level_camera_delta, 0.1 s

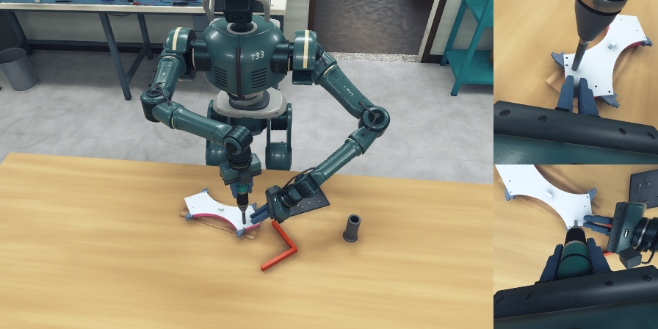R -49 925 789, 0 100 1, 93 0 38, 36. L -13 1076 799, -77 64 -9, -12 0 99, 9. Base. Camera 1123, -3 72 70, 100 4 0

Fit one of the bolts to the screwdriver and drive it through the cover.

R500505499500500500490 L501504500501500499501 B500500500
